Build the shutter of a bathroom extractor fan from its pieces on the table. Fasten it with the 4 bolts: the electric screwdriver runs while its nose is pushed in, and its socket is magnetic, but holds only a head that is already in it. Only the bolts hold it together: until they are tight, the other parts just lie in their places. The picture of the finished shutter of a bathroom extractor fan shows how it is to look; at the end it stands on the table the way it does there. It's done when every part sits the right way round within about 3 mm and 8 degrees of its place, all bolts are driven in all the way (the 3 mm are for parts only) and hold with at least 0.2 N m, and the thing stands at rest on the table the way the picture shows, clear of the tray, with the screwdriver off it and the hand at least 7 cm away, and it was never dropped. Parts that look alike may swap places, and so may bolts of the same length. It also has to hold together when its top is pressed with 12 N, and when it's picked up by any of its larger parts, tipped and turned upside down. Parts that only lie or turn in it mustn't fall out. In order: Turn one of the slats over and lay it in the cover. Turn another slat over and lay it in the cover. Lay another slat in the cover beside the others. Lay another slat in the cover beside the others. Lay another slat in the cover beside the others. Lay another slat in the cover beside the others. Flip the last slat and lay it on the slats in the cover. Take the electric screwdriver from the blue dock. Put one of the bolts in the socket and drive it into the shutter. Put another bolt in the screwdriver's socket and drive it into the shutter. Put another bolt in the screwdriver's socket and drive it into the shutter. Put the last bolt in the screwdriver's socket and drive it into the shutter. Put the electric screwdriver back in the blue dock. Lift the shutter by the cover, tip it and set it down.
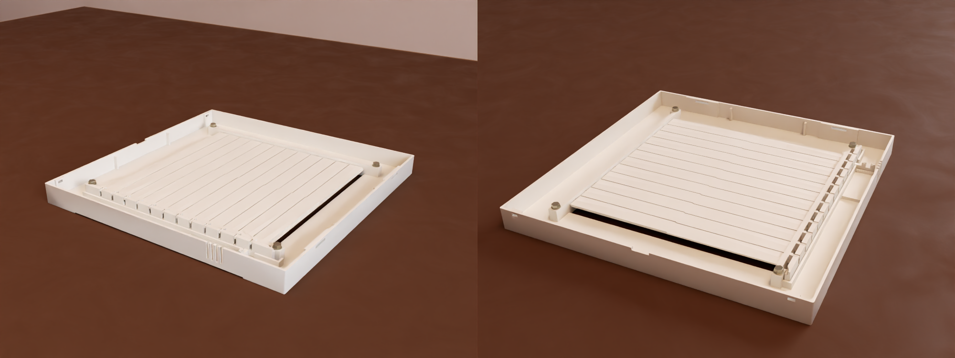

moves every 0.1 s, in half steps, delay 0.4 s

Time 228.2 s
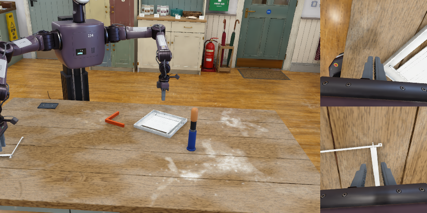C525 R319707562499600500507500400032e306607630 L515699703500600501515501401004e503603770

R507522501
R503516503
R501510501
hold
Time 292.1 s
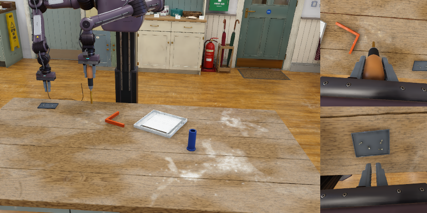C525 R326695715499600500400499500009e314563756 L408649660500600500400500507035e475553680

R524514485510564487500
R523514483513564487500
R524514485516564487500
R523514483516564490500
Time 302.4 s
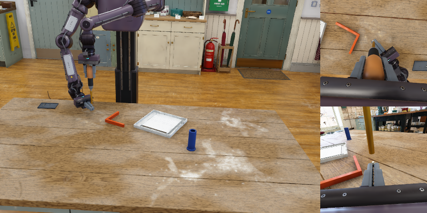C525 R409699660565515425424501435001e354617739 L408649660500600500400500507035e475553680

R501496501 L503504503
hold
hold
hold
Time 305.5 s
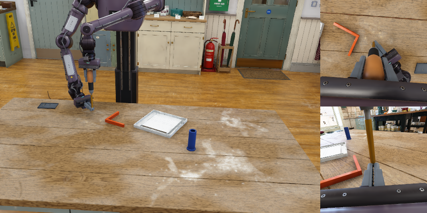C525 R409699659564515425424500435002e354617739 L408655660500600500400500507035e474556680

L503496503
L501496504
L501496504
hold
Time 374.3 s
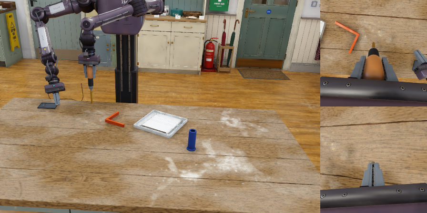C525 R355700673524582448403517482002e317579748 L408649661500600500400500507035e476553680

R610494504448476473500e561592485
R606494502451482473500
R602492495456488476500 L503498503
R589494482469492483500
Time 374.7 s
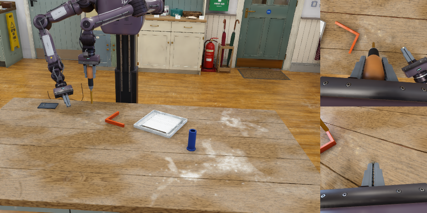C525 R374700670546557432415507448002e321589745 L408649661500600500400500507035e476553680

R572496468482496490500
R557498461490498496500
R543498464496500499500
R524496473
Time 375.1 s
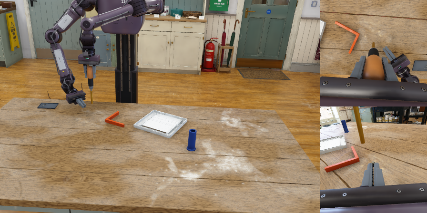C525 R397699669563522426424502436002e337610744 L408649661500600500400500507035e476552680

R510498490
R503498500
hold
hold
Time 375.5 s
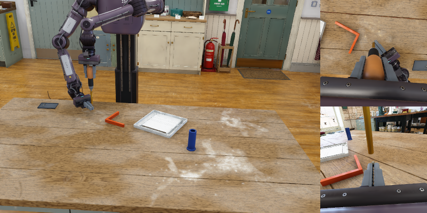C525 R409698660565514425424500434002e348618740 L408649661500600500400500507035e475552680

hold
hold
hold
hold
hold
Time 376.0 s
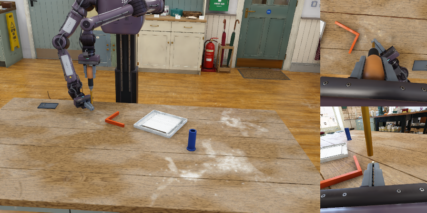C525 R409699660565514425424500435002e349618739 L408649661500600500400500507035e475552680

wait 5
L503502500
L504510496
L503514494
L503512497
L503506500
hold
hold
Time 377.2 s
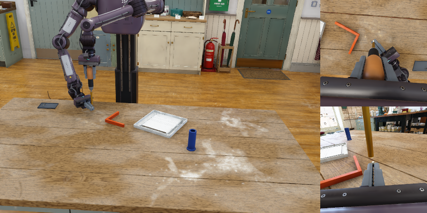C525 R409699660565514425424500435002e349618739 L408651660500600500400500507035e475553680

hold
hold
hold
hold
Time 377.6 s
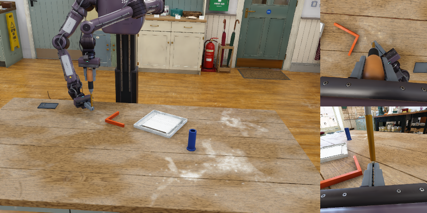C525 R409699660565514425424500435002e349618739 L408653659500600500400500507035e474555680

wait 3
L503498503
L503500503
L503502503
L506502503
L506500503
L503500503
hold
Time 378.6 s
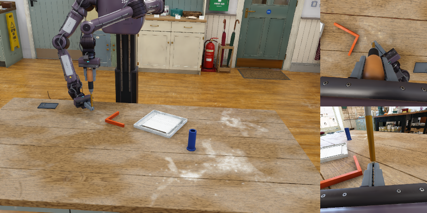C525 R409699660565514425424500435002e349618739 L408653659500600500400500507035e474555680

L500498503
L500498503
L501500501
L504500501
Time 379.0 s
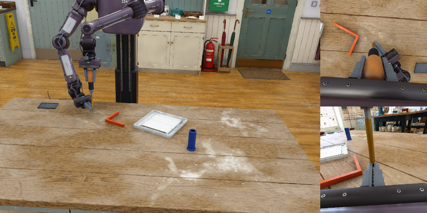C525 R409699660565514425424500435002e349618739 L409654659500600500400500507035e474555680

L504502501
L506502503
L506502503
L504504504
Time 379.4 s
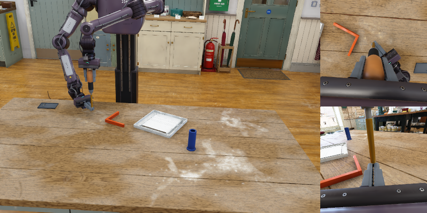C525 R409699660565515425424501435002e349618739 L408655659500600500400500507035e474556680

L503506503
L501506504
L503506503
L503506503
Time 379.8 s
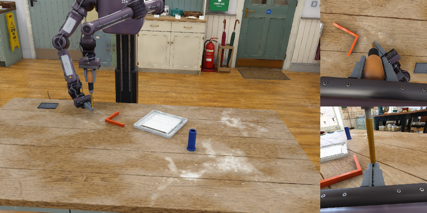C525 R409699660565515425424501435002e349618739 L409655659499600500400499507035e475556680

hold
hold
L503500503
L503496503
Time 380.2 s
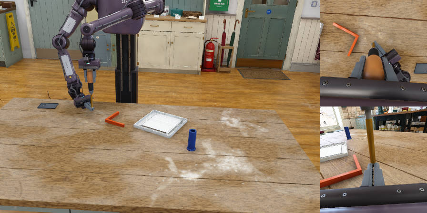C525 R409699660565515425424500435002e349618739 L408656659500600500400500507034e474556680

L503496503
L503498503
L503498503
hold
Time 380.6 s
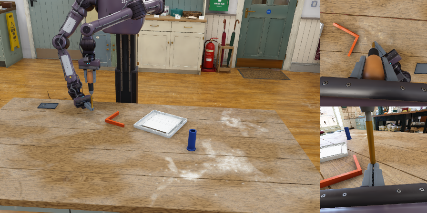C525 R409699660565515425424500435001e349618739 L408656659500600500400500507035e474556680

hold
hold
hold
hold
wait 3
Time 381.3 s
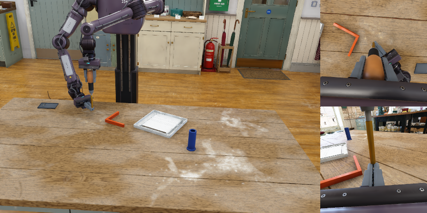C525 R409699660565514425424500435001e349618739 L409655659500600500400500507035e474556680

hold
hold
R503496503500500500514 L503496503
R503496503500500500512
R501498501
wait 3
L503494503
L503484503
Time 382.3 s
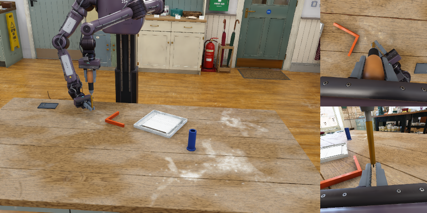C525 R409698660565514425424501435015e348618739 L409655659500600500400500507035e474556680

L503474503
L503472503
L503476503
hold
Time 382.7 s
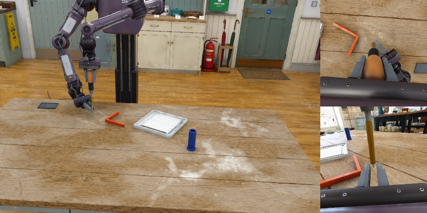C525 R409699660565514425424501435013e349618739 L409655659500600500400500507035e474556680

L501494501
hold
L503496503
hold
